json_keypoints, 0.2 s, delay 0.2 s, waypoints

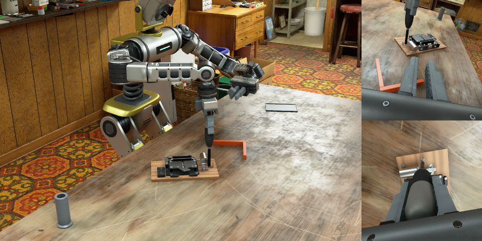R 506 -309 166, 5 4 -100, 64 -77 0, 32. L 449 -2 179, 0 -97 -23, -100 0 0, 13. Base. Camera 1278 -1694 853, -50 78 -38, 84 53 -2
{"right": {"points": [500.3, -314.2, 286.1, 489.3, -289.3, 166.4, 522.9, -329.4, 166.4]}, "left": {"points": [448.7, 114.7, 206.6, 432.5, -2.2, 179.4, 465.3, -2.2, 179.5]}, "base": [0.0, 0.0, 0.000]}

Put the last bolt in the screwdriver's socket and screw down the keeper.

{"right": {"points": [500.0, -315.7, 280.6, 499.8, -302.4, 160.9, 512.8, -317.6, 160.9]}, "left": {"points": [448.7, 113.7, 206.7, 432.5, -3.1, 178.9, 465.4, -3.0, 178.9]}, "base": [0.0, -0.1, -0.001]}
